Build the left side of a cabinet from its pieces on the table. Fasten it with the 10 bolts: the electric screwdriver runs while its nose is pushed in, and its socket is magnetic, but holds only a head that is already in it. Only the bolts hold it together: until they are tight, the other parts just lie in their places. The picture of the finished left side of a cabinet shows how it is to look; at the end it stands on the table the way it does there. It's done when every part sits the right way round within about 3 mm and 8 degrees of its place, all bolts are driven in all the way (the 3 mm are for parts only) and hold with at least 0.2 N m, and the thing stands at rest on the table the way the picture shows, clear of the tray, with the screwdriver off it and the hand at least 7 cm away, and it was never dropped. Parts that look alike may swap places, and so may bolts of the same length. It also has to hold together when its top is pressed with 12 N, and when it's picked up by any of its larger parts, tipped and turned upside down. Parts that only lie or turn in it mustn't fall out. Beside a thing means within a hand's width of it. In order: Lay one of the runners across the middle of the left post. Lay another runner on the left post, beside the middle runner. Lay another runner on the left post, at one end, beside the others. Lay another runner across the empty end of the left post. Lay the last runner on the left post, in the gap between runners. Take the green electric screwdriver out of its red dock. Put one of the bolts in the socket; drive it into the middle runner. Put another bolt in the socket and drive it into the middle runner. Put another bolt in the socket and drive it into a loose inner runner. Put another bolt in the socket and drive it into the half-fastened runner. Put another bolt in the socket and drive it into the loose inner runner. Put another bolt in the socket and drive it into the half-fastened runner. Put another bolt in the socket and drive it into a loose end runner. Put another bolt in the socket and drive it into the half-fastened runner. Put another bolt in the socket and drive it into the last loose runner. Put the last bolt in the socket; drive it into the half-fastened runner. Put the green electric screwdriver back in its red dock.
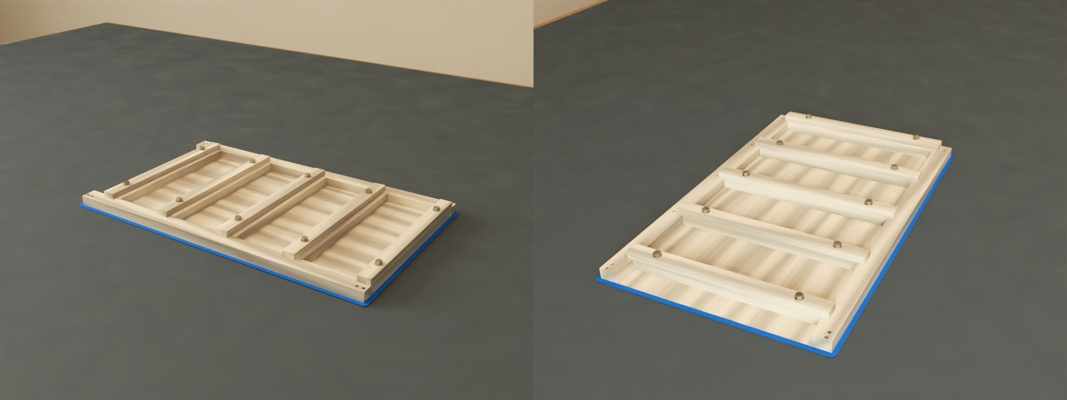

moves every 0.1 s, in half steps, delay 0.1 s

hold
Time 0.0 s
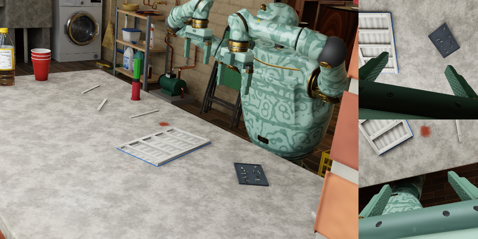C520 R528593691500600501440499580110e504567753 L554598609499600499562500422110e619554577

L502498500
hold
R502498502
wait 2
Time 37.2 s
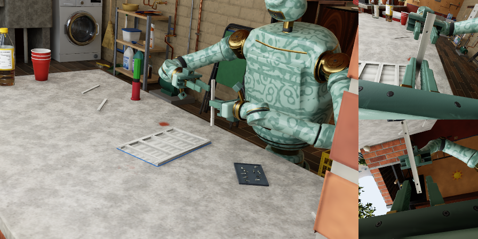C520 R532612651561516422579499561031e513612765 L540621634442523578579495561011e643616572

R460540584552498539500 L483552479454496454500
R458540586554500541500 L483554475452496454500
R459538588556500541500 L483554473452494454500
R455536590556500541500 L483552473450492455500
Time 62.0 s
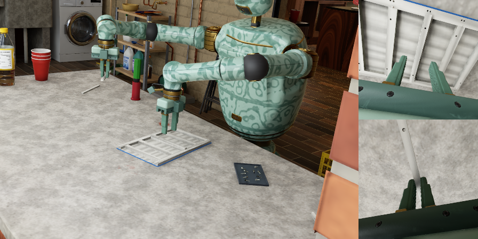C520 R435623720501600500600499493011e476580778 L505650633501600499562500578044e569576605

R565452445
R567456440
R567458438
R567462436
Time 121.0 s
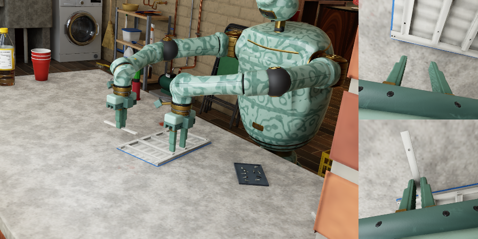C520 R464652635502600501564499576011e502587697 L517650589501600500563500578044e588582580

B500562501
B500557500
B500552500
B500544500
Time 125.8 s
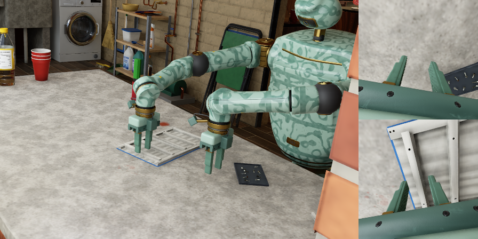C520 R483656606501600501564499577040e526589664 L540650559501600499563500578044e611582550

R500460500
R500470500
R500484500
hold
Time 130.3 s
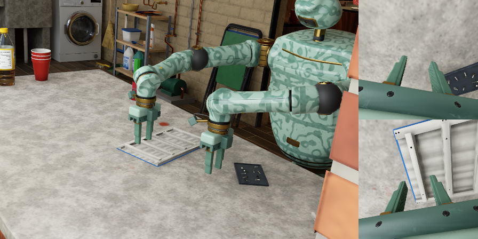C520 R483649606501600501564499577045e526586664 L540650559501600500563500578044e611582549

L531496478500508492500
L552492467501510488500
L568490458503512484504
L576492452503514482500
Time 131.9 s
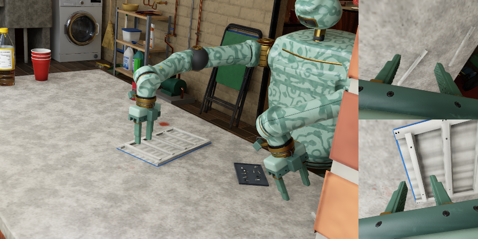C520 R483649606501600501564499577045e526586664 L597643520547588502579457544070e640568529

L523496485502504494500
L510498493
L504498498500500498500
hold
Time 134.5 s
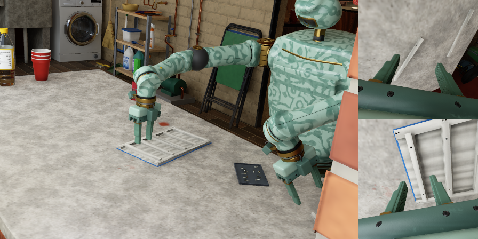C520 R483649606501600501564499577045e526586664 L601643517550586502578453541070e641568528

L518518491505514526482
L525530487508524538500
L531534484506528544482
L529532482504528546500
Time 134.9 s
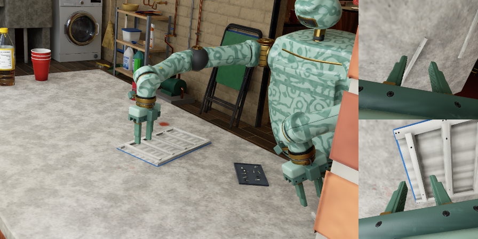C520 R483649606501600501564499577045e526586664 L606649515530595500592471527029e661571523

L523530485502526542493
L518532491502518530500
L512534495501512518500
L506534498500506508500
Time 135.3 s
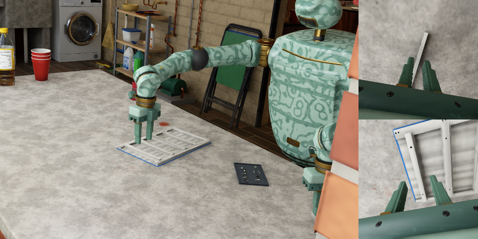C520 R483649606501600501564499577045e526586664 L610656512503600498599497510018e677577522

L502530500
L500524500
L500518502500500500503
hold
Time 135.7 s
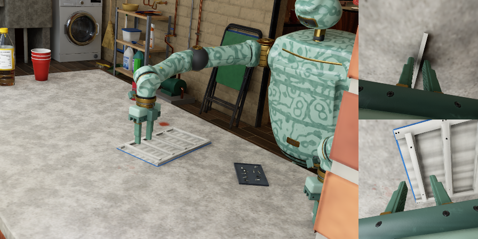C520 R483649606501600501564499577045e526586664 L610662512501600499600499508018e677579522

L502500502498500502479
hold
L502498500500500500500
hold
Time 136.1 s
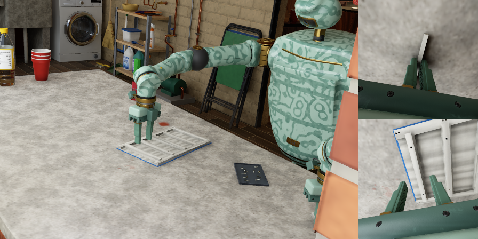C520 R483649606501600501564499577045e526586664 L610663512500600498600500508005e677579522

hold
hold
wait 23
L500492500
L500478502
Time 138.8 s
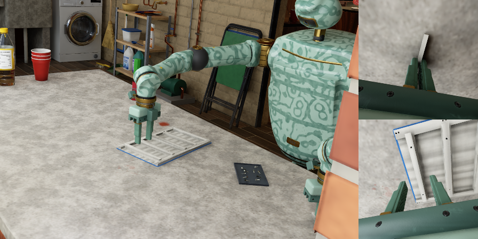C520 R483649606501600501564499577045e526586664 L610662512501600498600500508005e677579522

L495460512502504502500
L484444533506510506500
L473444555510518507500
L464458576515524511500
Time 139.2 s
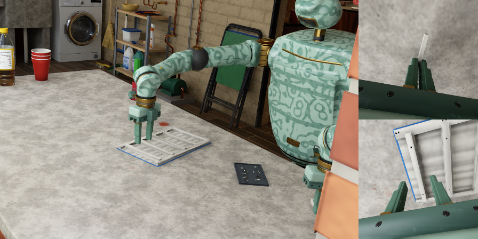C520 R483649606501600501564499577045e526586664 L607652519497600502600503501005e679576522

R508496500498496500503 L456470586517528515500
R522492497494490496500 L457474590519530519500
R542486494490480493494 L457474594517530519500
R568480492484466491500 L457474594515530521500
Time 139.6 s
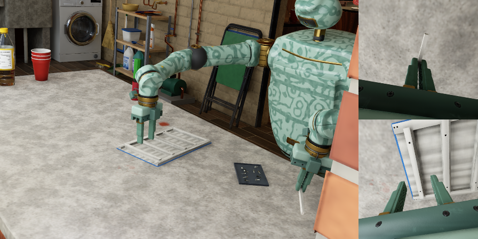C520 R488648605504600497557501582042e524585669 L597646538486598516596517480005e676576522

R586474490477458489500 L457476592515528523500
R595472487473456489500 L455474592515528523500
R597470487471454489500 L455474592515528523500e466502500
R595470487472452491500 L457474590513526525500
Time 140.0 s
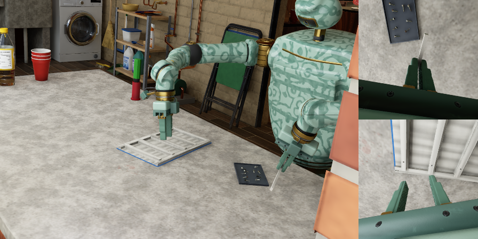C520 R508642602514597481528515595042e520586684 L587640558475592530586535462005e670577522

R595468485470454494496 L457476590511526525500
R597466485468456494500 L457476590511526527500
R597466487466456496500 L455476590512526529500
R595468485464456500500 L455476588509524528500
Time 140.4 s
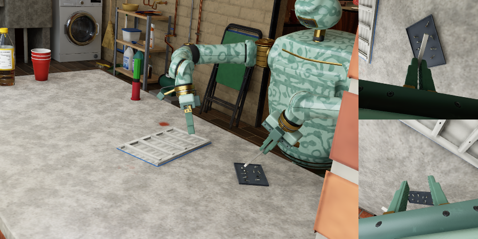C520 R529635600527590465495537593038e519589692 L577635578465583543567554450005e661580522

R595468483462458502500 L456478582509522528500
R595466485462460502500 L462478572507518526500
R591466487464462504497 L471482558505514522500
R578470490468468504507 L480486541505510516500
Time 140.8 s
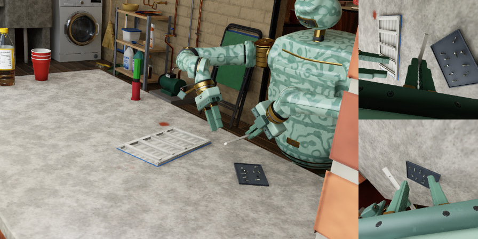C520 R550627597537579452468560573035e520594695 L568630594458574552549567444005e651583524

R560478493472476503500 L487492527505506510500e484500505
R544486494480484503500
R528490495488490501500 L500498502
hold
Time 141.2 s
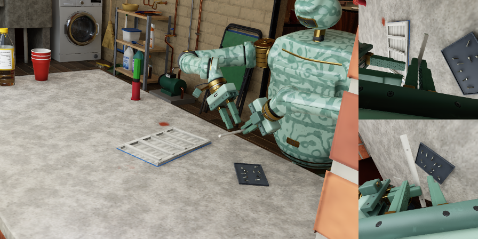C520 R560624596543572445458569558035e520597696 L566629597456571555544570444005e649583524

R504498500498498500500
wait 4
L500498502
hold
hold
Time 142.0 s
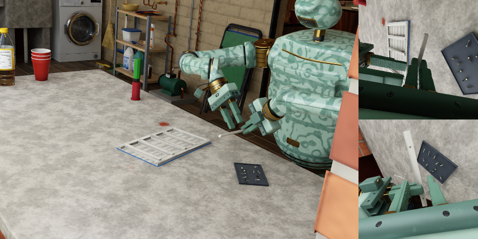C520 R560624596543572445457570557035e520597696 L566629597456571555544570444005e649583524

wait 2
R500500500500500500493
R504504494
R505510488502500500491
R507512486
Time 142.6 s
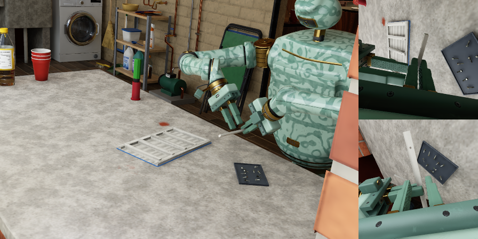C520 R561625594543572445457570558024e521597694 L566629597456571555544570444005e649583524

R507512488
R506512492
R506510494
R504504496
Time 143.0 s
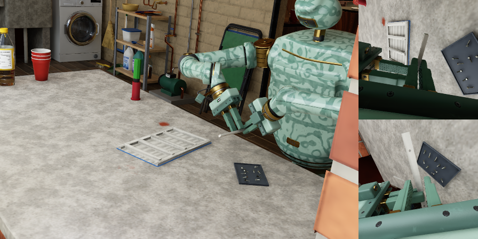C520 R562628592543572446457569558024e521599692 L566629597456571555544570444005e649583524

R502500498
hold
R502500502500500498476
hold
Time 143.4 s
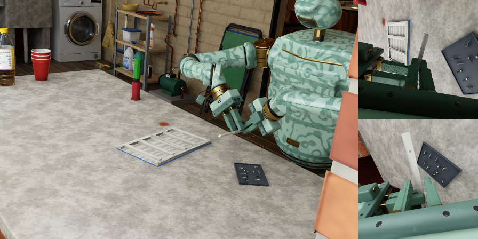C520 R562628592544572446458570558013e521599692 L566629597456571555544570444005e649583524

R500498500
hold
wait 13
L500500502500500500526
hold
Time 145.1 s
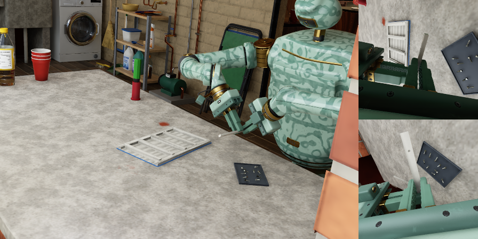C520 R562628592544572446458570558011e521599692 L566629597456571555544570444005e649583524

hold
hold
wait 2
L504494496
L509484487
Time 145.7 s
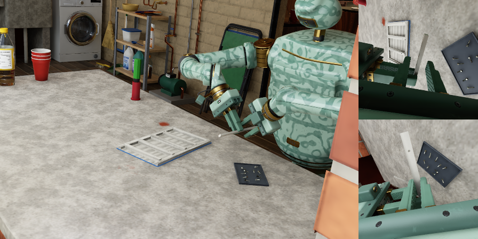C520 R562628592544572446458570558011e521599692 L566629597456571555544570444031e650583524

R498502508504504500500 L517474479
R493506520510508499500 L525464473
R486512537518514497500 L523460471
R475518559528524495500 L519470477
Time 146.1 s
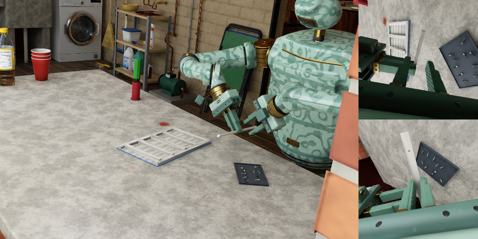C520 R561629595542574448461567563011e521598695 L570622592456571555544570444031e657580523

R468524576536532494500 L511484487
R466528582540538496500 L506492498
R464530584540540496500
R464530588538542498500
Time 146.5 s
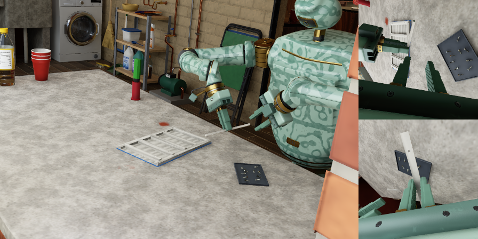C520 R553635611533585459483548586011e521594706 L573619590456571555544570444031e659579522

R464528588538542500500
R463528588536544502500 L500498500
R463528588534546504500
R463526588532546506500
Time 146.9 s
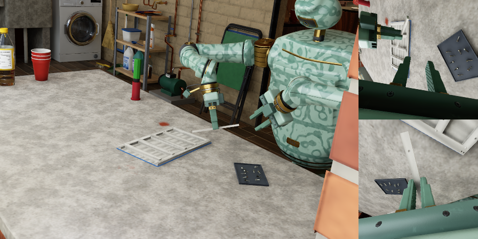C520 R545641629521594474514523596011e522590717 L572619590456571555544570444031e659579522

R461526588532546508500
R458526586531548510500
R462526580527546511500
R470524570521538511500
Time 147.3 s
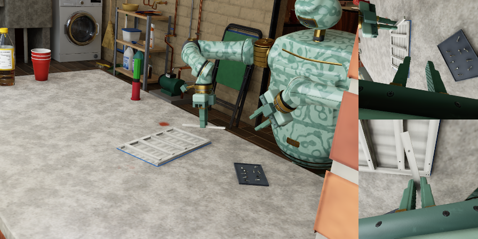C520 R535647648508599491548504588011e526588727 L572619590456571555544570444031e659579522

R477520553517528511500
R486516535510518507500
R493512516506510504500
hold
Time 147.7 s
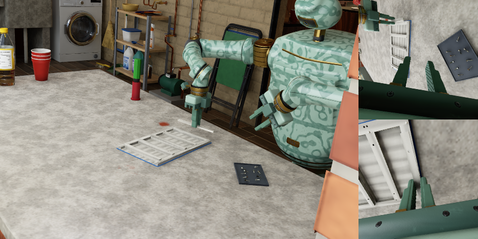C520 R531652658501600500563499577011e527588731 L572619590456571555544570444031e659579522

hold
hold
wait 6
R498504502
R494512504
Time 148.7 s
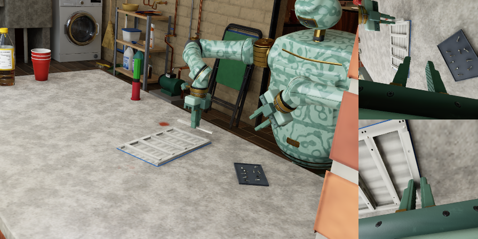C520 R531652658501600501564499577011e527589730 L572619590456571555544570444031e659579522

R488520507
R484524507
R486524507
R492518504
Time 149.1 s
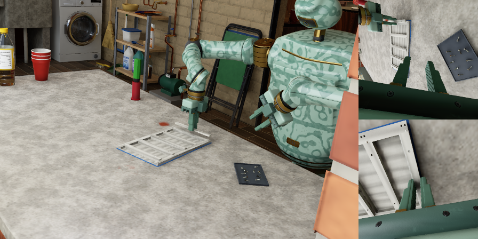C520 R528657659501600501564498577011e528590731 L572619590456571555544570444031e659579522

R498512502
R500510502
R500506500
R500504502
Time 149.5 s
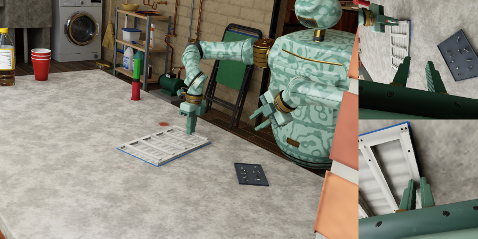C520 R527660660501600501564499577011e528591731 L573619590456571555544570444031e659579522

R500504502500500500500
hold
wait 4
R502504502500500500514
R502504502500500500510
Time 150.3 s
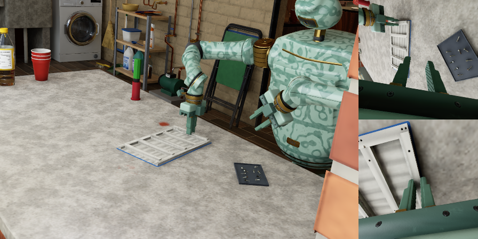C520 R527660660501600500564499577011e528591732 L573619590456571555544570444031e659579522

R500504500500500500504
R500496500 L500500500
R500486502502500500519
R500468502
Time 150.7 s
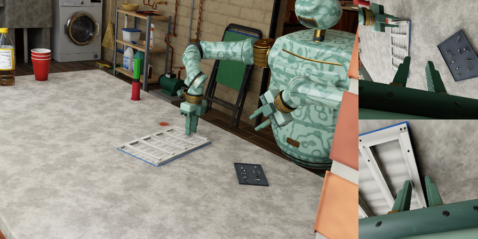C520 R527659660501600500564499577039e528590732 L572619590456571555544570444031e659579522

R502456502500500500505
R502460500
R500472500
R500482500
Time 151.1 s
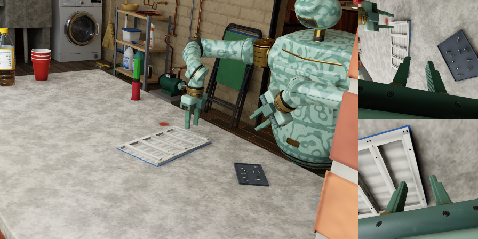C520 R527651660501600500564499577044e528588733 L573619590456571555544570444031e659579522

hold
hold
hold
hold
hold
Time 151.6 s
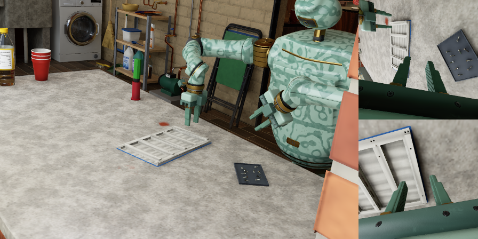C520 R527650660501600501564499577044e528587733 L572619590456571555544570444031e659579522

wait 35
L502500500500500500504
L511502489500498496500
L523506475499494490500
L538512458497488486500
L551514447497484482503
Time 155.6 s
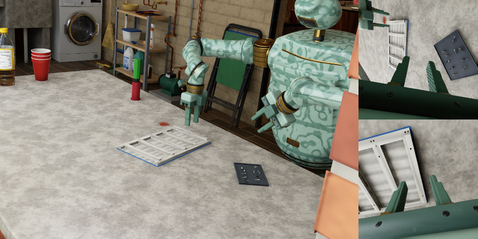C520 R527650660501600501564499577044e528587733 L576620586458574553550568446035e665579522

L559514439499482478500
L564516431497480476503
L566520426497478476500
L568522426497476476503e569494508
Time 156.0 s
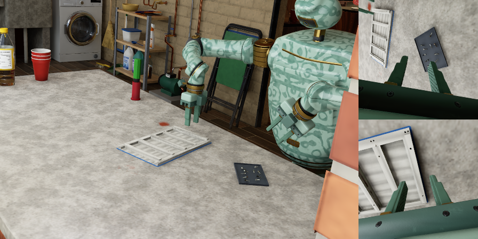C520 R527650660501600501564499577044e528587733 L589624571463581546567557454041e681578522

L568522426495476476500
L566520428495476476504
L566518426495476476500
L564518423493476478503
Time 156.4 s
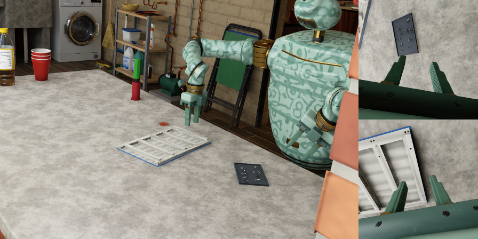C520 R527650660501600501564499577044e528588733 L604629555470588537584543467048e695579525

L564520425493474478500
L566520428493474478503e545500520
L568520426493474478500
L570520424491474480504
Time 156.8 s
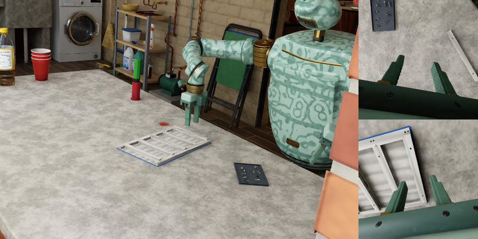C520 R527649660501600501564499577044e528587733 L619633539477593528594528483054e706579530

L568520422491472480500
L564516423491472482503
L566518420489472483500
L568520420489472483503
